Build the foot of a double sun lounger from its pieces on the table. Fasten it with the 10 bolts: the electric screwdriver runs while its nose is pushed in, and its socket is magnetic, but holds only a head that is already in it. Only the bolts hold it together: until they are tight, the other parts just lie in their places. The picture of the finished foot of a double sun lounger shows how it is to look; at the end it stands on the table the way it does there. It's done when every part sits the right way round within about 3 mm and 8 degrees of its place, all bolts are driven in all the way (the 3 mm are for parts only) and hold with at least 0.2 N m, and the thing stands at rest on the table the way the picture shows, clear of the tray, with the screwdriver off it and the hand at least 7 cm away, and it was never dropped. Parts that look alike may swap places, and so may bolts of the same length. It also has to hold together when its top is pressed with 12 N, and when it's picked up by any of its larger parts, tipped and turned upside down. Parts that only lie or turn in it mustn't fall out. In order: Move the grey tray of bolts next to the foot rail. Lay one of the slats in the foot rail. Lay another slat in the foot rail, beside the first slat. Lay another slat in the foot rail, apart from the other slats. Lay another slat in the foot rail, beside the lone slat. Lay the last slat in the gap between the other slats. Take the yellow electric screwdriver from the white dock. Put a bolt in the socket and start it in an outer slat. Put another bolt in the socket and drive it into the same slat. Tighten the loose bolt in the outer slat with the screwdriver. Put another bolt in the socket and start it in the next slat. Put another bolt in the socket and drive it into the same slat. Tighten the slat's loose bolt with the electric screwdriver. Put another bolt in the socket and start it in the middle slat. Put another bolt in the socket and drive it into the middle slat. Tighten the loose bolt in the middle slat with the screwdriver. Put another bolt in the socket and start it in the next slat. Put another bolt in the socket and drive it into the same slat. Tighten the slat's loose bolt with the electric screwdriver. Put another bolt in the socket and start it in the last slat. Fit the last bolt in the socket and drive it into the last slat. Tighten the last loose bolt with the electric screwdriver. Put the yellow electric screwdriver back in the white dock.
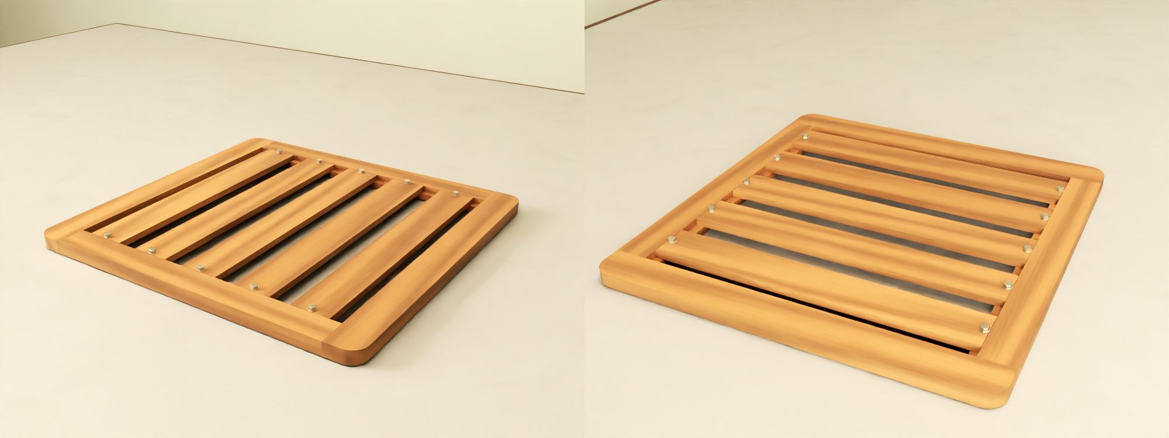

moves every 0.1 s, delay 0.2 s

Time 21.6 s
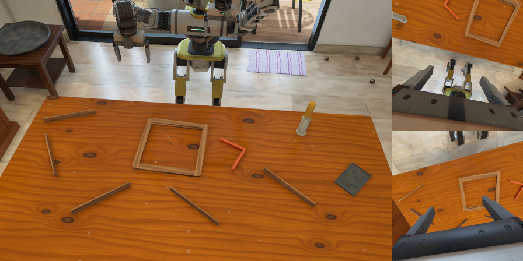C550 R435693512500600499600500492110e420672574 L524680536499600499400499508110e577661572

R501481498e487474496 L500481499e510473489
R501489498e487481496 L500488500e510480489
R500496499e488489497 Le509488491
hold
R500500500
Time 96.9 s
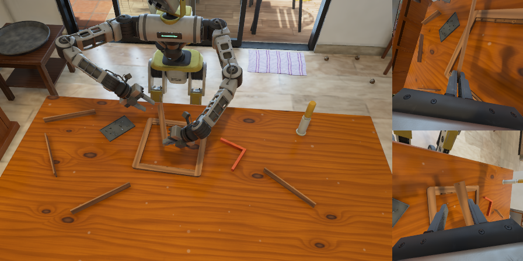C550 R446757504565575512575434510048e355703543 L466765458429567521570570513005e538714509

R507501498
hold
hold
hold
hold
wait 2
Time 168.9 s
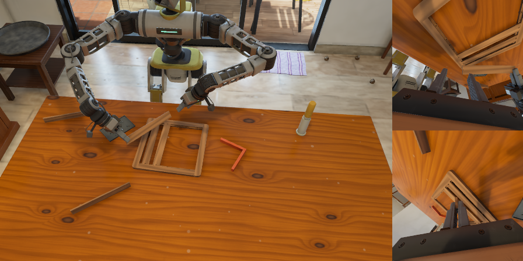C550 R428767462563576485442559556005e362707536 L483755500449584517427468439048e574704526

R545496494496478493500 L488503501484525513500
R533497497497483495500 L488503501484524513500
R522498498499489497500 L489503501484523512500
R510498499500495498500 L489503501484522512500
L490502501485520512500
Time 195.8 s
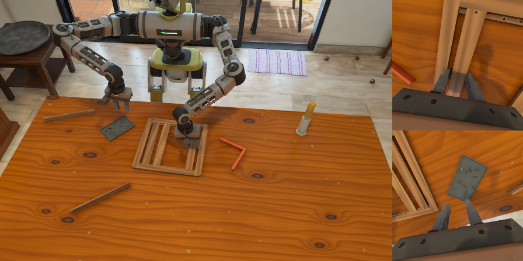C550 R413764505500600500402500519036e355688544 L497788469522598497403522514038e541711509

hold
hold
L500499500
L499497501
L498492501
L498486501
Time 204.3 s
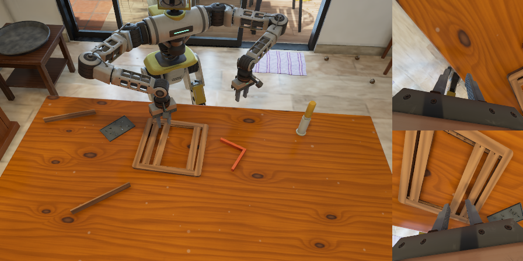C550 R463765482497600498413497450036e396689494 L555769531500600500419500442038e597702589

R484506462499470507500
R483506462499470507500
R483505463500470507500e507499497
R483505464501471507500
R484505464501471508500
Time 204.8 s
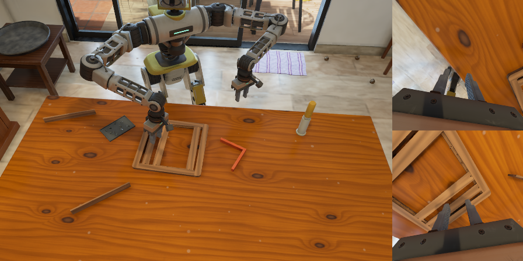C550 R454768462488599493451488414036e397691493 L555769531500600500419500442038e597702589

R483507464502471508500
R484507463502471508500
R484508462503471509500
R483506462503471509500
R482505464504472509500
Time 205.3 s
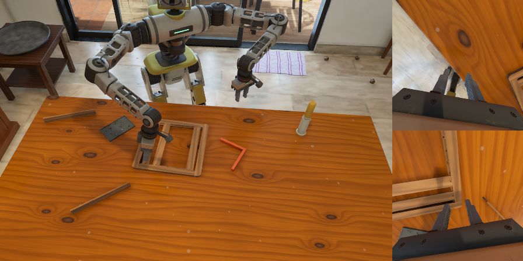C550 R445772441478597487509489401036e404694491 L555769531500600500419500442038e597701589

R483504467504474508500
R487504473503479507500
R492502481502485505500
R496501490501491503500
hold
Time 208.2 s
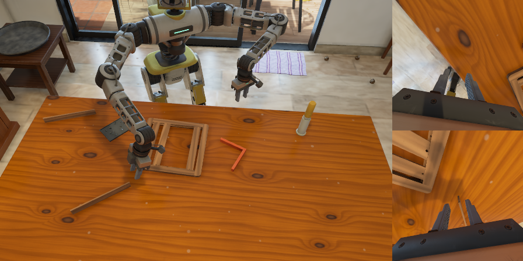C550 R435775423471594482552500414036e412699489 L555769531500600500419500442038e597701589

R486516490
R488517491
R491519493
R493519495
R495515497
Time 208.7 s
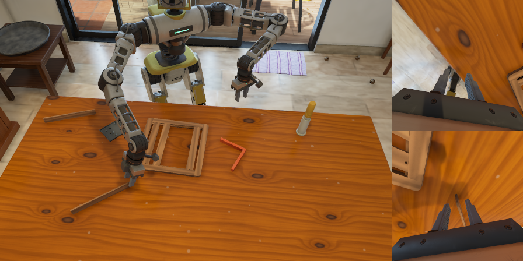C550 R429783418471594483552500414036e415706488 L555769531500600500419500442038e597701589

R497509499
R498504499
R499501499
hold
R500500501500500500464
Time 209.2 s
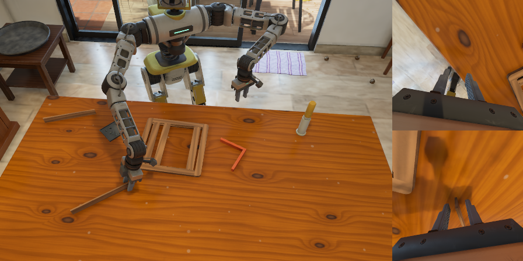C550 R427788417471594482552500414036e416709489 L555769531500600500419500442038e597701589

hold
hold
hold
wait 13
R500497500
R500492500
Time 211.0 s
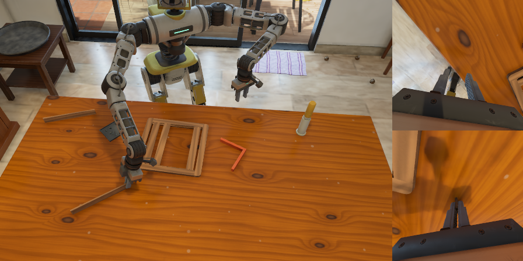C550 R427788418471594482552500414005e416709489 L555769531500600500419500442038e597701589

R499483500
R499476501
R501475509
R503478518
R505484531
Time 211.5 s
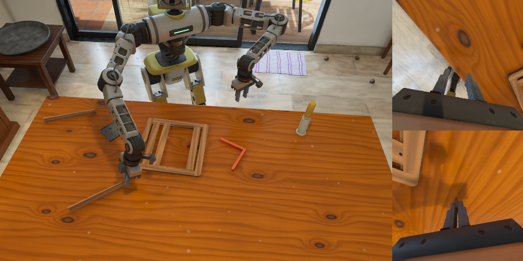C550 R427780418471594482552500414005e413705489 L555769531500600500419500442038e597701589

R507489542e470478510
R507493549
R508494551
R508494551
R507494550
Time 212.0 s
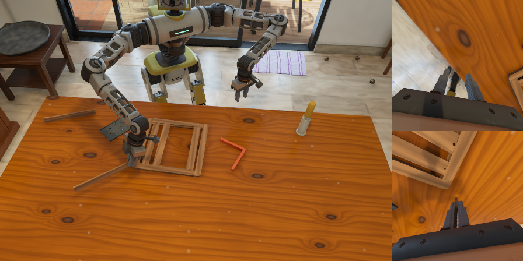C550 R430773438471594482552499415005e398694493 L555769531500600500419500442038e597702589

R508495550
R509495551e485504508
R509495551
R508495551
R509495548
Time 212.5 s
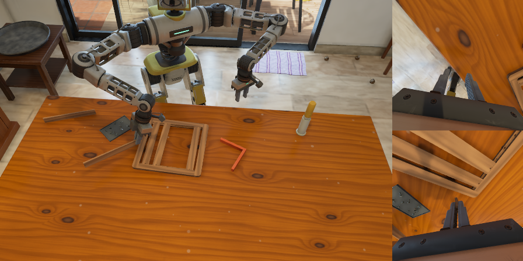C550 R435770468471594482552499415005e386692499 L555769531500600500419500442038e597702589

R508496545
R506498534
R503499522
R501500511
hold
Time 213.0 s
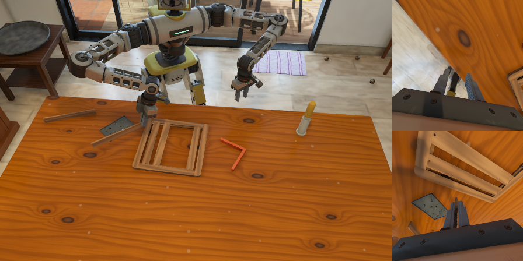C550 R438768487471594482552499414005e385692499 L555769531500600500419500442038e597702589

hold
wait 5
B500500499
R499500500 L499500498 B500500493
R494500502500502500500 L496500495500502500500 B500500483
R487500504500504500500 L492500490500504500500 B500500470
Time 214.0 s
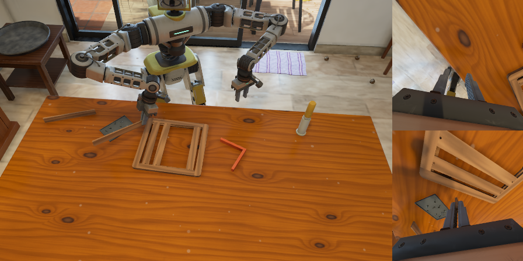C550 R438768489471594483552500414005e385693500 L555769531500600500418500442038e597702588

R482500506500505500500 L488500487500505500500 B500500459
R481500507500505501500 L486500486500505500500 B500500449
R482500508500505501500 L487500487500505500500 B500500440
R485500509500504500500 L488500489500504500500 B500500432
R487500509500504500500 L488500491500504500500 B500500427
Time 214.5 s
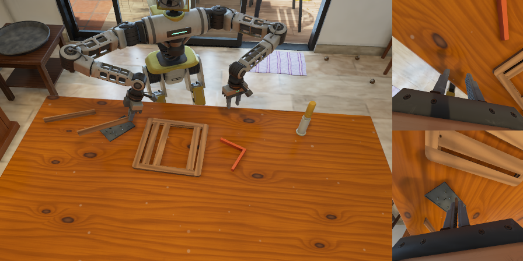C550 R419768496468594488535500406005e369694515 L542769517500600500409500458038e592703568

R489500508500503501500 L489500494500503500500 B499500423
R492500506500503501500 L492500496499502500500 B499500421
R496500504 L495500498499502500500 B500500420
L497500499500501500500 B500500422
L501500500 B500500426
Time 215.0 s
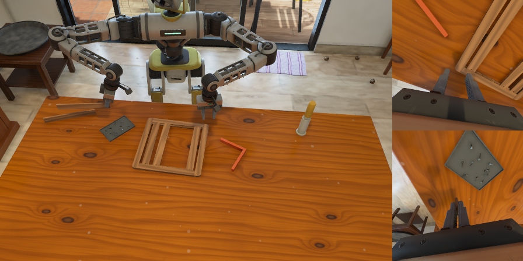C550 R388768520466594500502500400005e346696553 L511769497500600500400500490038e574703531

R502500497500499500500 L504500501500499500500 B500500432
R505499494500498500500 L508500502500498500500 B500500439
R506500490500497500500 L510500502500497500500 B500500448
R507500488500497500500 L513500502500496500500 B500500458
R508500486500496500500e503493481 L516500501500496500500 B500500468
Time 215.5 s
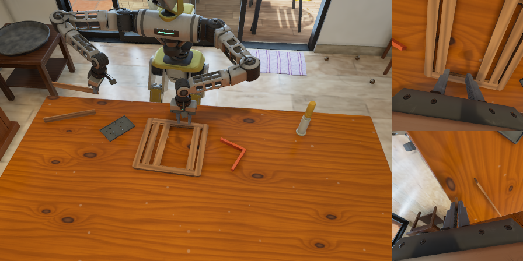C550 R371768543467594508476500403005e339696586 L484769490500600500401500516038e554703506

R508500484500495500500 L518500501500496500500 B500500480
R509500482500495500500 L519500502500495500500 B500500492
R509500482500495500500 L519501503500495500500
R508499485500496500500 L515500502500496500500
R505499491500497500500 L509500501500497500500
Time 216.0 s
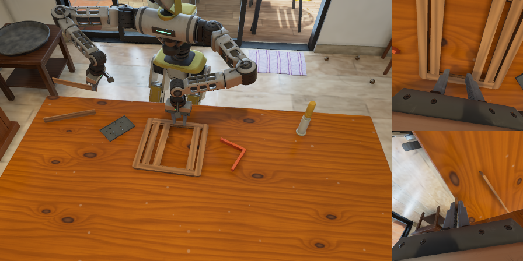C550 R369768545467594509474500404005e340693590 L481769490500600500402500519038e552702501

L504500500
hold
R500500500
hold
hold
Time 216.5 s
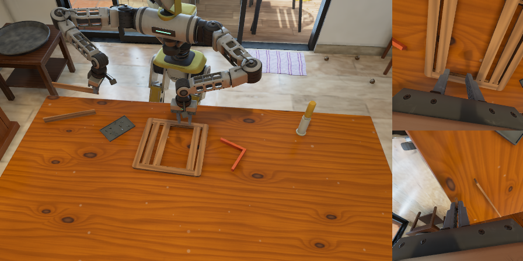C550 R372768541467594508478500402005e341693584 L486769491500600500401500514038e556702504

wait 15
L500500500500500500510
R503500497501503500500 L499499501501501501500
R507500493502506499500 L498499502501501502500
R514500487505512498500 L496498504503503504500
R521499481507519497500 L494496507504504507500
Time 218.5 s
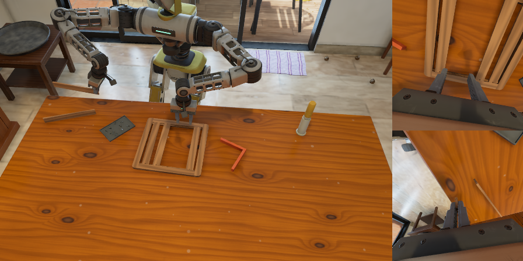C550 R373768540468594509475501403005e342692583 L485769491499600500401499515048e556702504

R527499475508524495500 L492495508505505509500
R532500471509526494500 L491495509506506510500
R534501469509528493500 L490495510506507510500
R535500468508529492500 L490495509505506510500
R534499469506528491500 L490494510505506511500
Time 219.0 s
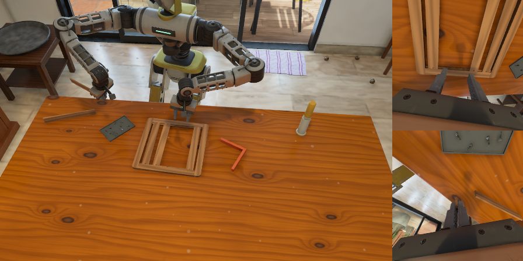C550 R388768526487592536437520425005e352694560 L481766495484598510405482524048e560704506

R532497469505527490500e518509478 L491494510505506511500
R533497467505528490500 L491494509505506511500
R535497465504529489500 L491494509504506511500
R535498464503528489500 L491493509504506511500
R534498464502527489500 L491494511504506511500
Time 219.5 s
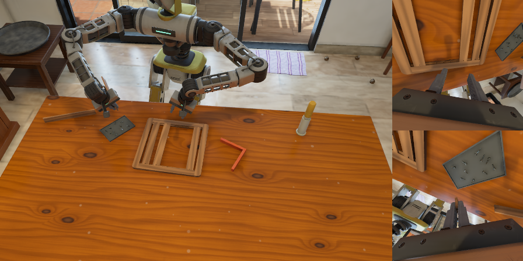C550 R406766509525587543414540469005e362701548 L476763500466592521414461532048e564706509

R534499464501528489500 L490494509504505512500
R535499463500529488500 L490494509504505512500
R534499462499529488500 L491493509504505512500
R532498461498528489500 L491494509503505512500
R528498463497526490500 L491494509503505511500
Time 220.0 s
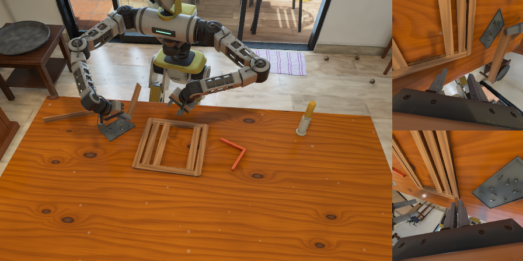C550 R423766492557578526418557510005e368707544 L471760505452582530426444536048e566708511

R525497467496524491500 L492494509503504510500
R519497475496519493500 L494496506502503507500
R512497484497512495500 L496497504501502505500
R505499492498506498500
hold
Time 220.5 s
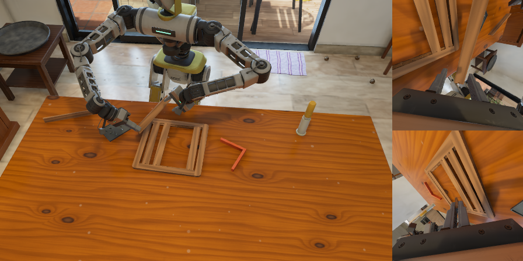C550 R437764475574567495439570538005e370712543 L468757509441572537439431539048e568711513

L500500500500500501500
R500500500500500500500
hold
hold
hold
hold
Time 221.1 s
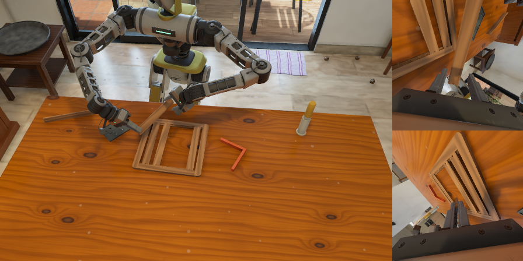C550 R437764474574567491441571539005e369713544 L467757509440571538441429539048e568711513

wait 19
L498503502e498498498
Re500496499 L495508505500501500500
L491512508
L489514509
L490512508
L493509505
L496505503
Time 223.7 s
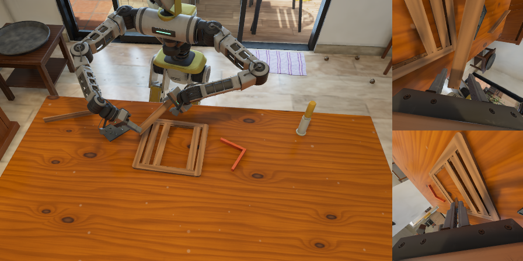C550 R437764474574567491441571539005e369712543 L463762512440571538442429539048e565713511

L498502501
hold
L500500500500500500460
L500500500500500500460
L500500500500500500460
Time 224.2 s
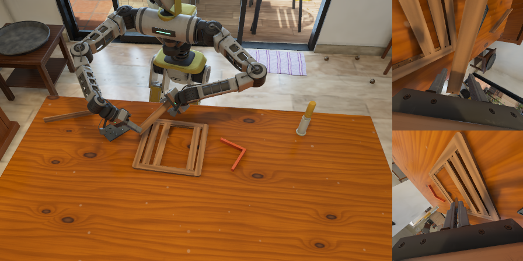C550 R437764474574567491441571539005e369712543 L462764513440571538441429539048e564714510

L500500500500500500490
L500500500500500500490
L500500500500500500490
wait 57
R500500500500500500531
hold
hold
hold
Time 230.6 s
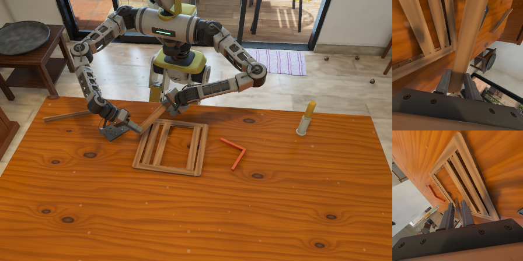C550 R437764474574567491441571539036e369712543 L462764513440571538441429539031e564714510

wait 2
R499499500
R496496501
R490491502 L502501498499499499500
R482484502 L504503496498497497500
R475482505501501501500 L508506491496495493500
R469487511504503504500 L514509486493493488500
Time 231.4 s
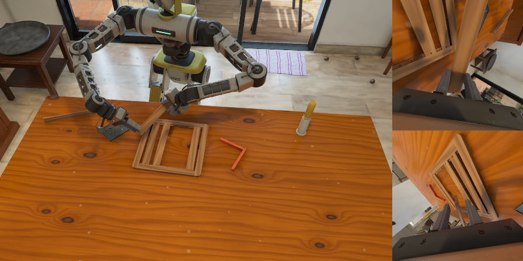C550 R433760474574567491441571539036e367710545 L463765512441572536439431539031e564713510

R464495516507505507500 L520512481491490483500
R461502521509508510500 L525514477490487479500
R458508525511510512500 L527515475490486477500
R455512529512512513500 L528515476491486476500
R454513530511513514500 L528516477492487476500
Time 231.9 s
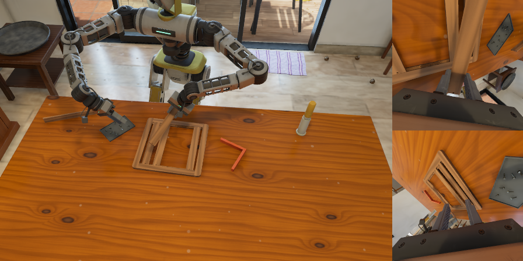C550 R416758482565576492438559552036e359704552 L472771504459590517417456534031e565709510

R454513529510513514500 L526516479493487477500e484494489
R454513528510513514500 L522517483495489481500
R454514529509514514500 L516517487497492486500
R453514530508515515500 L510516492499496492500
R453511529507515515500 L504511496
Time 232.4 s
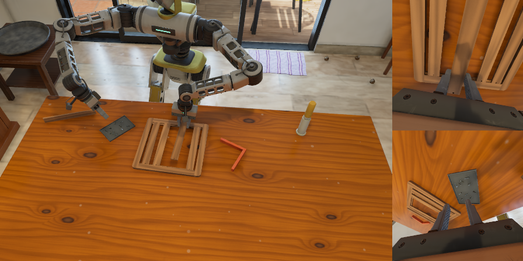C550 R389766499540592495444529578036e347694568 L486780493497600501401497516031e557707504

R454510529507515514500 L501507499500500499500
R455509530506515514500
R456508529505514514500
R458508527504514514500e493504525
R465508523503512512500 Le500499499
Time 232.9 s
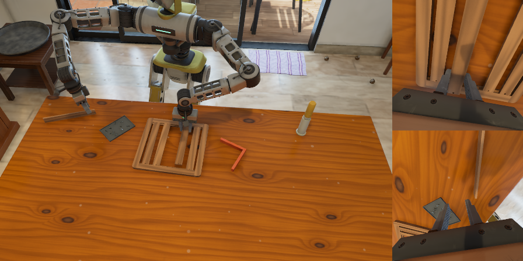C550 R367771513516599498461508592036e343692579 L487784491500600500401500514031e555709504

R476505516502508508500
R487501508500504504500
R495501503500502502500
hold
R501500500
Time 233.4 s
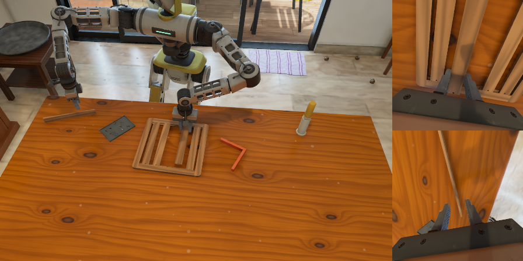C550 R353773522500600499476501597036e340693589 L487783491500600500401500514031e556708504

hold
hold
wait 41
R498501499 L500501499
R494503498 L499503498
R489506496 L499506497499500500500
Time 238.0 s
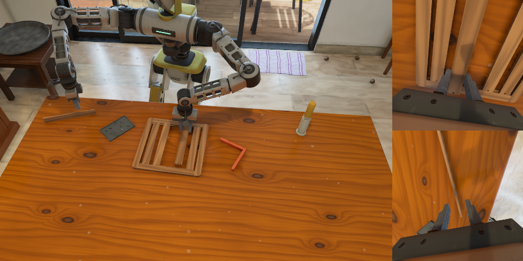C550 R353773522500600500476500597036e340693588 L487784491500600500401500514031e555708504

R483508494 L500508496
R480510494 L500508495
R478511494 L500507496
R480512494 L500506498
R484514494 L500506500
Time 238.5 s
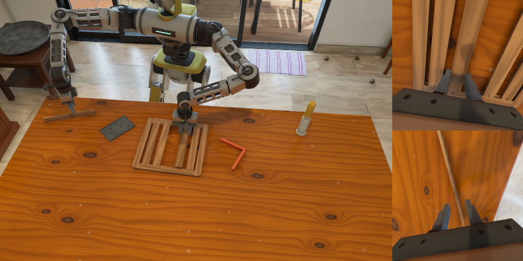C550 R344778519500600500476500597036e341695585 L487787489500600500401500514031e554710503

R490517496 L500505500
R495519498 L500503501
R499518499
R500513500 L500501502
R500507500500500500464 L500501503
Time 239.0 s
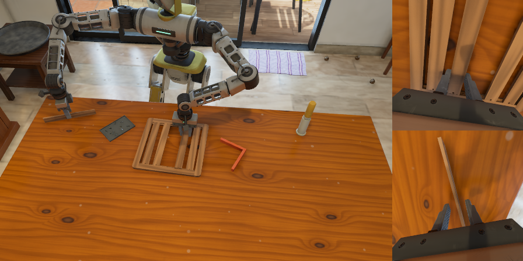C550 R339786517500600500476500597036e342698582 L487789489500600499401500514031e554711503

hold
L500501501
L500501501
R500500500 L500502501
hold
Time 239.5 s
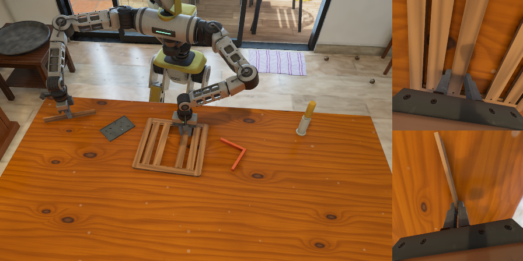C550 R339789517500600500476500597005e342700581 L487789490500600500401500515031e554711503

hold
hold
L500502500
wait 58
L500501500499500500515
R500497500 L500501500499500500507
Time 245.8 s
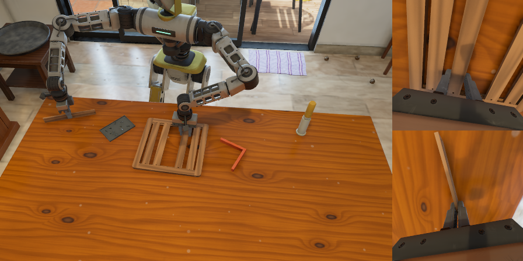C550 R339789517500600500476500597005e342700581 L487790490500600500401500514031e554711503

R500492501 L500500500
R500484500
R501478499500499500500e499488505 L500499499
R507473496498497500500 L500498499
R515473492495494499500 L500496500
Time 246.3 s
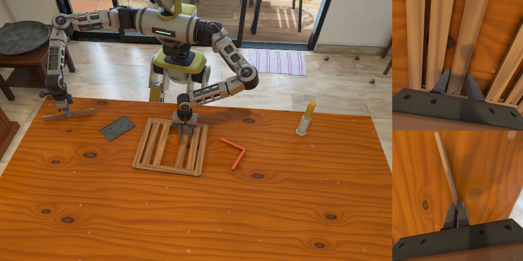C550 R339785517500600500476501597005e341699582 L487790490500600499401500515038e554711503

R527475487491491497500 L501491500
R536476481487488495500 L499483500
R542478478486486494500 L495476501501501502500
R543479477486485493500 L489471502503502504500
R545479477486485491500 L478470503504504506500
